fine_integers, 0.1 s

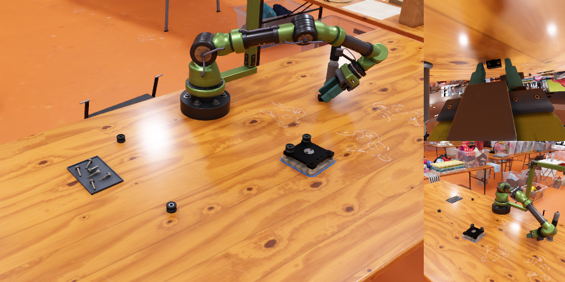R 189 381 21, -42 -57 -71, 81 -59 0, 42. Camera 1199 -852 815, -68 50 -54, 59 81 1
18868,38099,2062,23411,11862,-9619,4237

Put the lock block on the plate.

18872,38097,1515,23416,11868,-9616,5237
